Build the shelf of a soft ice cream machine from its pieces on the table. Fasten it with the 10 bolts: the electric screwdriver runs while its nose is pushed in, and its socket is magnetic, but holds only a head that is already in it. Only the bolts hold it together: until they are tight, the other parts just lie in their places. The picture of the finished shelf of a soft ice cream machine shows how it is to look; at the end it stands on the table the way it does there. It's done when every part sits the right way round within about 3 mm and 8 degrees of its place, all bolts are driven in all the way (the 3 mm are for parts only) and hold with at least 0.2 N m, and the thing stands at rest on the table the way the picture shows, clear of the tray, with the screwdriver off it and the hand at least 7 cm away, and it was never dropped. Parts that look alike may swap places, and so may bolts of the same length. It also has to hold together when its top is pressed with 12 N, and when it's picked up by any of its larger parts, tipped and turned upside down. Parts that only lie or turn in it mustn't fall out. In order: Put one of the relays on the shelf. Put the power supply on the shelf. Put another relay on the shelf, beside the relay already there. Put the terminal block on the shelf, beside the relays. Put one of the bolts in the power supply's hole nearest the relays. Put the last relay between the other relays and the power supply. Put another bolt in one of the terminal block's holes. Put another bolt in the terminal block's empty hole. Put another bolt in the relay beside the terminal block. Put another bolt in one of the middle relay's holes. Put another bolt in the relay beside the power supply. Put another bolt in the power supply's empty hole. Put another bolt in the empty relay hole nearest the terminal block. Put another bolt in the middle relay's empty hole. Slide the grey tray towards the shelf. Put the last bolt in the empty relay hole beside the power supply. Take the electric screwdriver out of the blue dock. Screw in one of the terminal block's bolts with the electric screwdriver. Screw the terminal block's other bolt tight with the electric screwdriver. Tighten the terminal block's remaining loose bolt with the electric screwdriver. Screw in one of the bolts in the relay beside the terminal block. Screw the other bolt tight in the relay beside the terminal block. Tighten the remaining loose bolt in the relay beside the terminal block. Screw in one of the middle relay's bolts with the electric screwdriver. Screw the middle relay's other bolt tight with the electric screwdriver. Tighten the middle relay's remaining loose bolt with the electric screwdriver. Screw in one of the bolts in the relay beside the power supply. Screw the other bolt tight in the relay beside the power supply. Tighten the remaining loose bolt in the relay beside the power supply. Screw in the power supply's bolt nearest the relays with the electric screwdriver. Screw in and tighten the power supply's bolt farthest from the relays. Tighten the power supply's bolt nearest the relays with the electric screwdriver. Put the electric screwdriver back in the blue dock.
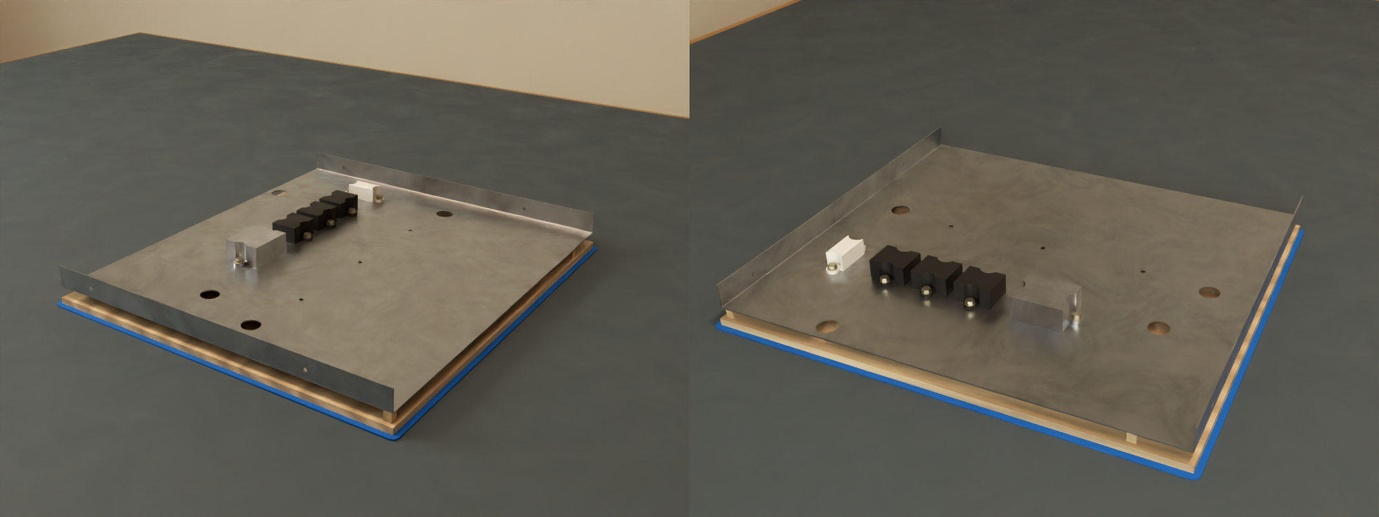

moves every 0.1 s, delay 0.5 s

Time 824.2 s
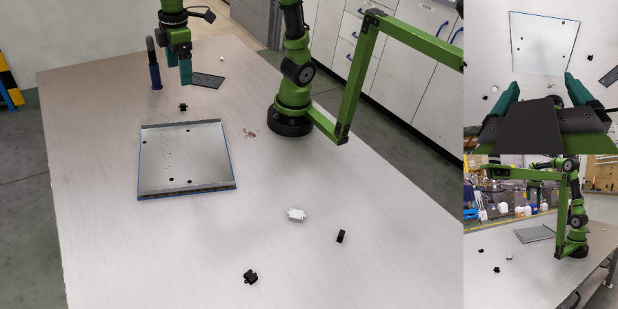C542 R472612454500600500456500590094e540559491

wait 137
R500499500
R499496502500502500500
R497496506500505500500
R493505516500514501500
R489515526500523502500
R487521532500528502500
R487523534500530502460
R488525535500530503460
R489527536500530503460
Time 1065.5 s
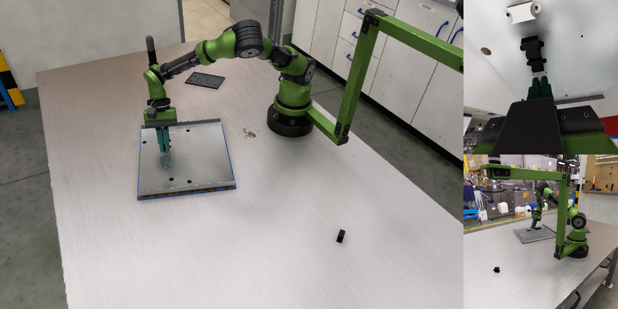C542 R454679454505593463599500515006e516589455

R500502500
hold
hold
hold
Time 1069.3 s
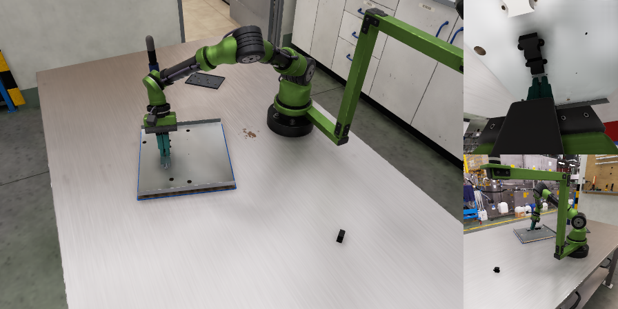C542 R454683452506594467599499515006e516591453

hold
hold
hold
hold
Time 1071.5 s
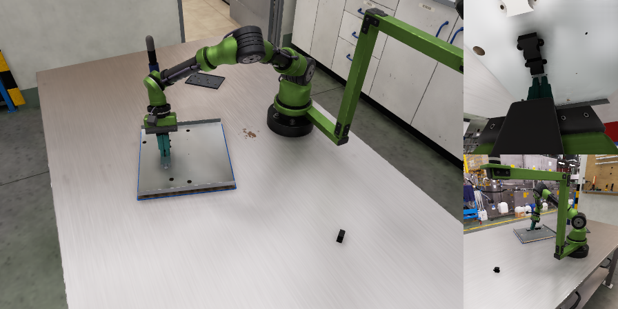C542 R454683452505594467599499515005e517591453

hold
hold
hold
hold
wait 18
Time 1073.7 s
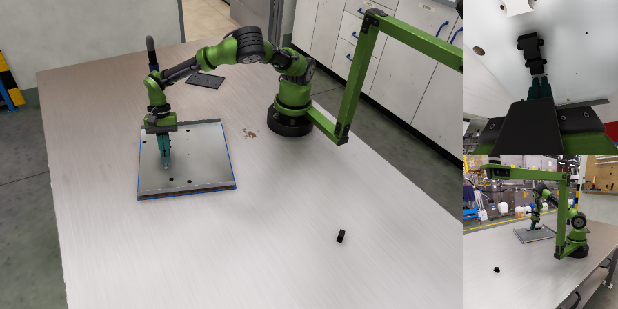C542 R454683452505594467599499515005e517591453

hold
hold
hold
hold
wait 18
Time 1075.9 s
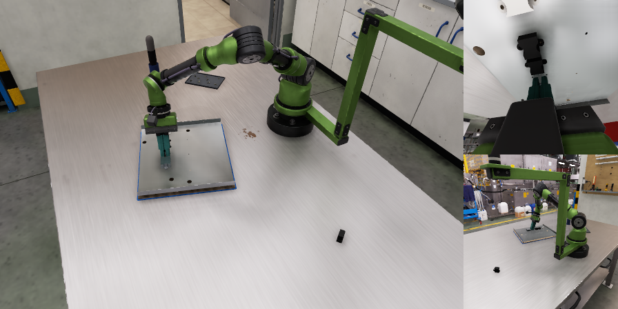C542 R454683452505594467599499515005e517591453

hold
hold
hold
hold
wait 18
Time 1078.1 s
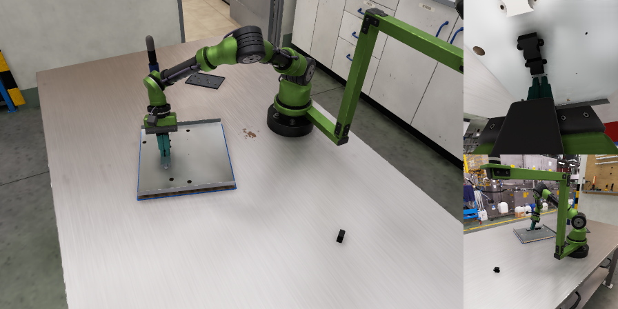C542 R454683452505594467599499515005e517591453

hold
hold
hold
hold
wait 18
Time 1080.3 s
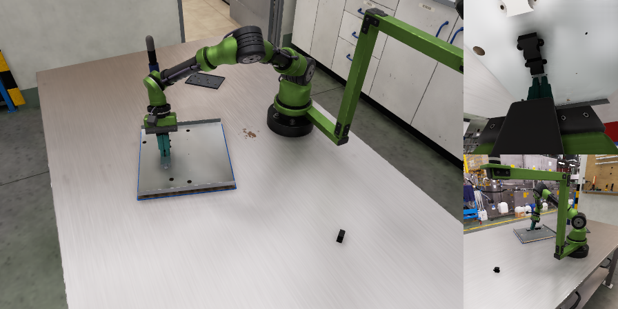C542 R454683452505594467599499515005e517591453

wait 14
R500500500
R500500500500500500514
R500500500500500500506
hold
hold
R500498501500500500494
R500492500
R502486498500497501500
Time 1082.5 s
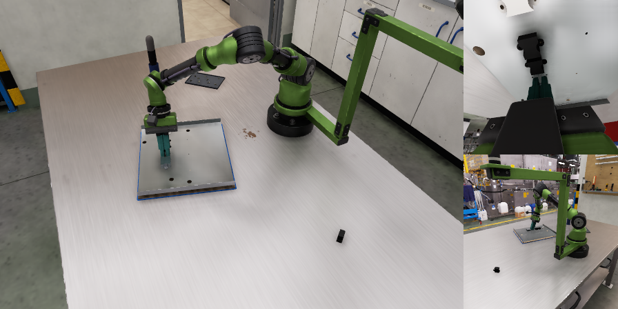C542 R454683452505594467599499515005e517591453

R512483492501488501500
R523483487502479501500
R529484483503472501500e521485498
R531486481504470501532
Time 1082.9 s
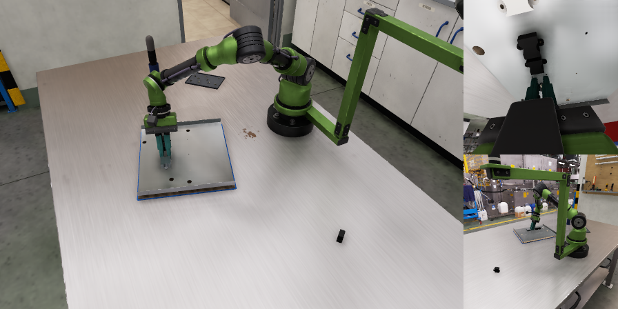C542 R454683452505594467599499515011e517591453

R532489481503469502500
R532490481502468502500
R531491481503469503500
R531492481503469503500
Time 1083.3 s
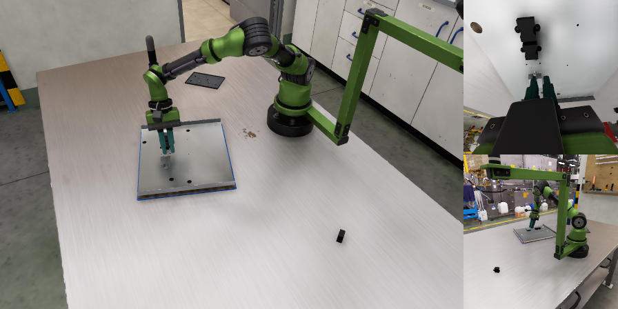C542 R459676449509595469595501531013e522586454

R532494481502469503500
R532495480501469503500
R531495479501469503500e521493501
R530496479501469503500
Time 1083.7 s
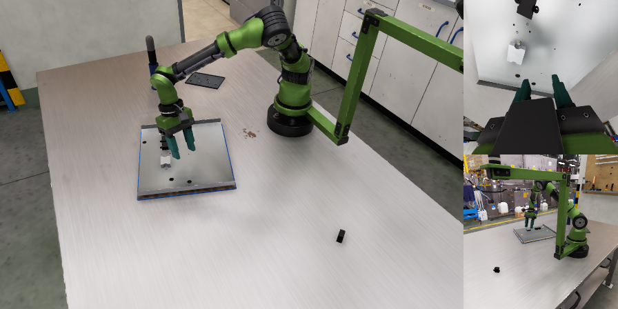C542 R471671442517596479575501566045e531580454

R531497479500469503500e512490510
R531497480500469503500e506488515
R531497480499469503500e505489515
R532498480498469503500e506491512
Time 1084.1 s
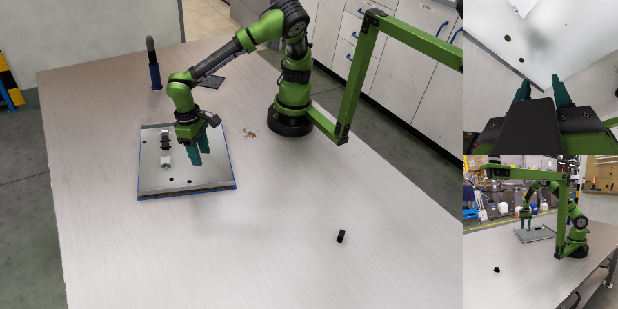C542 R485668433519598492536501593045e541574455

R532498480498469503500e505492511
R533498481498469503500e503494510
R533499482498469503500
R533500483497470503500e505496505
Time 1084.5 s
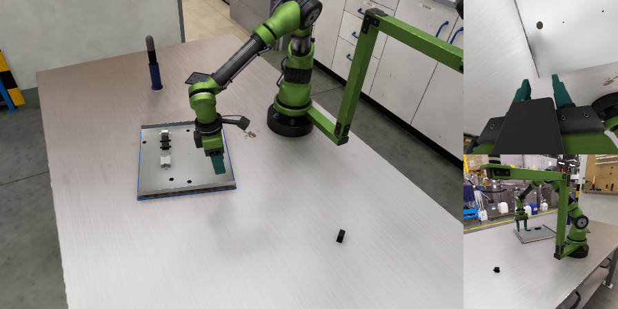C542 R498666424516599501489501599045e547570458

R532500483497469502500
R531500482497469502500e502499502
R532501481496469501500
R532502482496469501500e500501499
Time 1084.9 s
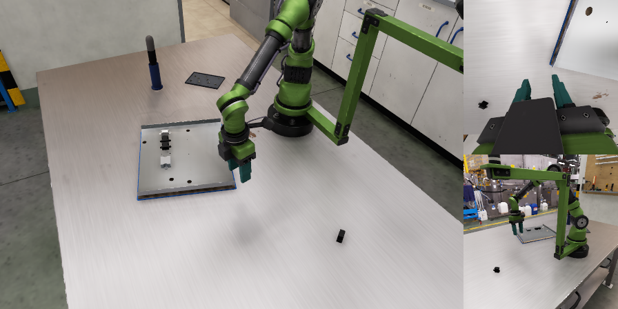C542 R513665414509599505440501580045e549567463

R532503482496469501500
R531503481496470500500
R533503481496469499500
R533504481496469499500
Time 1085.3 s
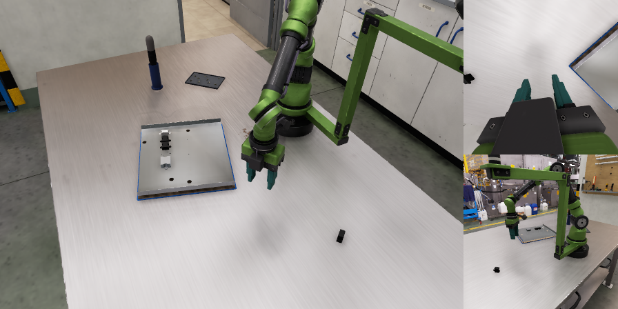C542 R527665406502600504410500544045e551566465

R532505481497469499500
R531506481497469499500
R532507481496469498500
R532508481496469498500
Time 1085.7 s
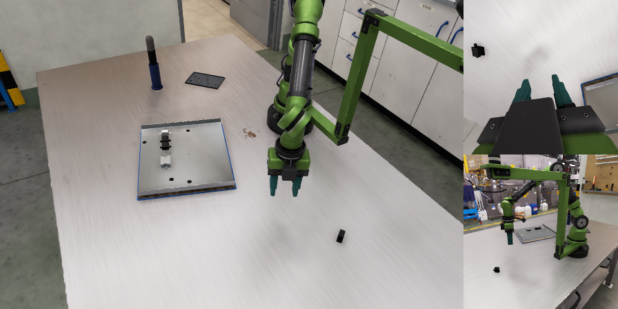C542 R541666397501600498400501498045e552567463

R531509482497470498500
R529509483498472497500
R523507486498478497500
R515505490498485498500
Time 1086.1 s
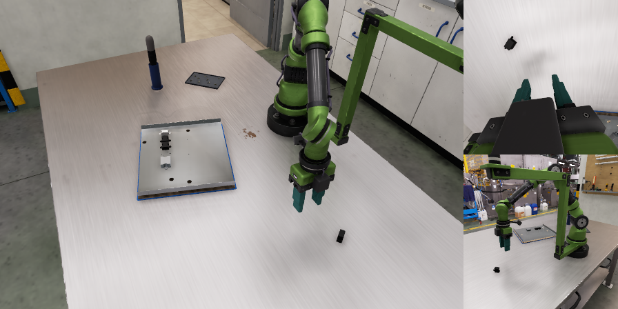C542 R555668389504600495412501453045e553570458

R508503495499492499500
R502501499
hold
hold
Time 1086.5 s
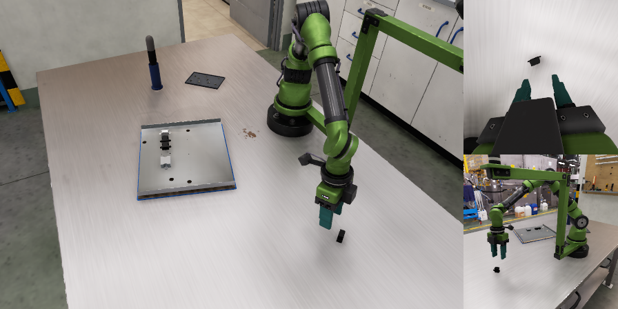C542 R569672381510599494442501419045e552575451

hold
hold
hold
hold
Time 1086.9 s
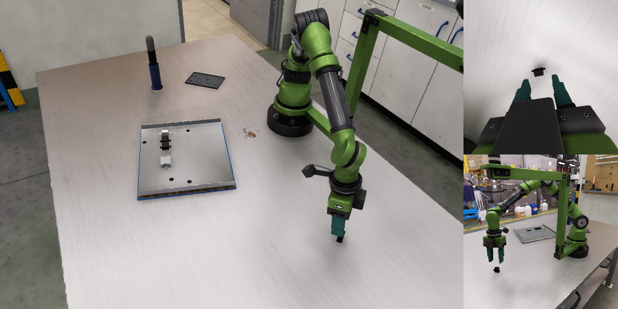C542 R573674378513599494454500411045e552578448

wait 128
R500501500499500498500
R501502500496500494500
R501504501493500487500
R501506501490500479500
R501507501488500475500
R501507501487500474500
R501505501488500476500
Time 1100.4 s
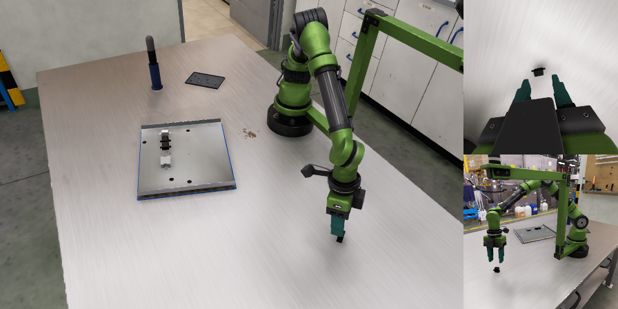C542 R573674378515599492454500411045e551578448

R501503500491500481500
R500501500494500488500
hold
hold
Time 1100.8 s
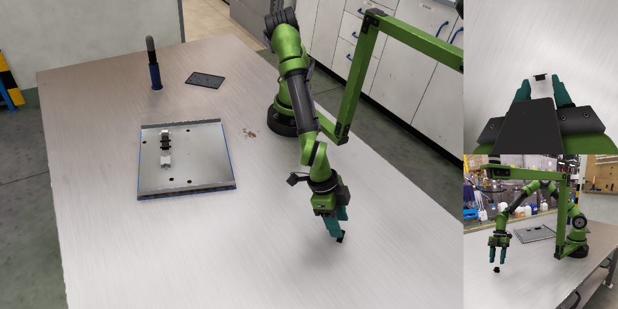C542 R574677379544587478454500411045e536579452

hold
hold
hold
hold
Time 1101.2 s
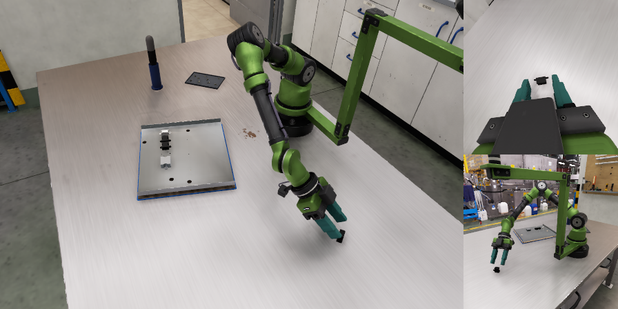C542 R574678379563571468454500411045e515590455

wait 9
R500503500
R500508500
R500512500
R500513500
R500512500
R500509500
R501505500
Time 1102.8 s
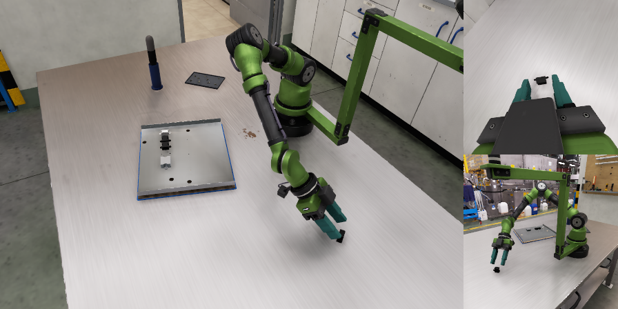C542 R574678379563571468454500411045e514591455

R501502500
hold
R500500500500500500493
hold
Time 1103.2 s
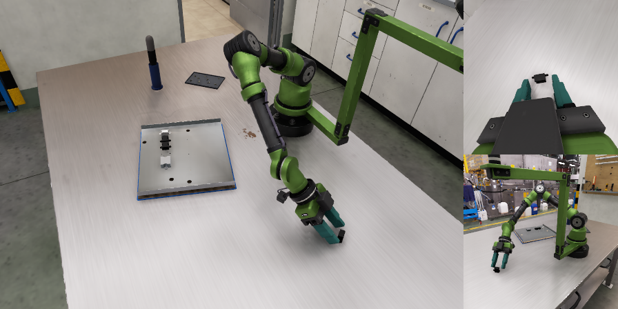C542 R574684379563571468454500411045e513595454

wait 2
R500500500500500500493
R500500500500500500493
R500500500500500500493
R500500500500500500493
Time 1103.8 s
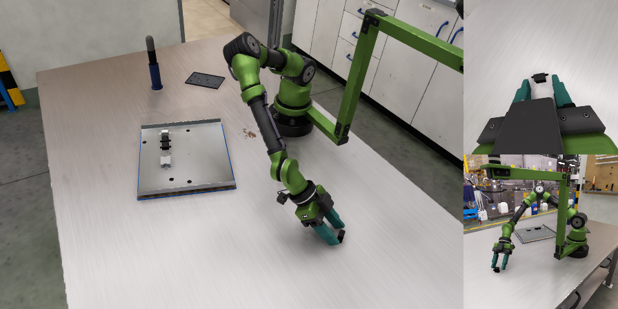C542 R574685379563571468454500411045e513596453

R500500500500500500493
R500500500500500500493
hold
R500500500500500500493
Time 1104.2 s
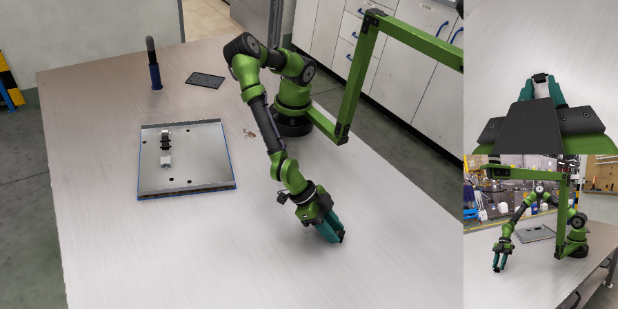C542 R574685379563571468454500411031e513596453

R500500500500500500493
hold
hold
hold
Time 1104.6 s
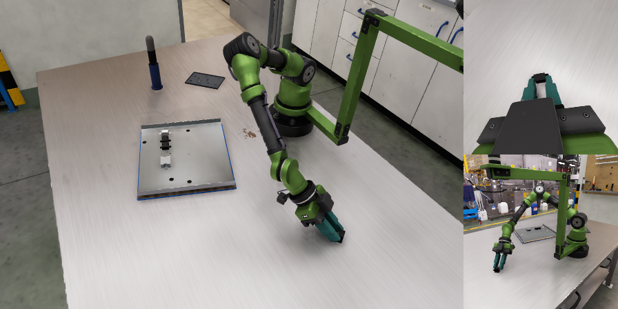C542 R574685379563571468454500411022e513596453

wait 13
R500499500
R498494501
R495488503501501501500
R483484511504504505500
R469483519506507510500
R460484524508508513500
R456486526509509514500
R454488528510510514500
R453491530511510514500
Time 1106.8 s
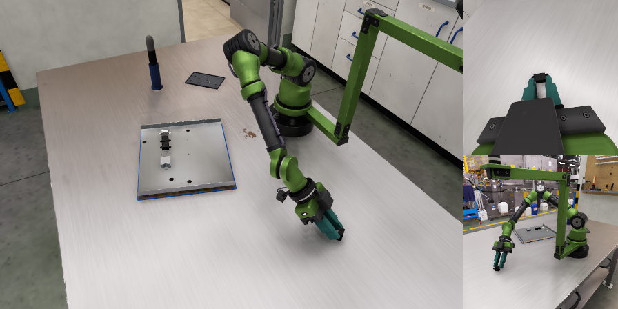C542 R573682379562571468454500411022e513593455

R452493530512510514500
R451493529512511514500
R450495528513511514500
R449496527514510513500
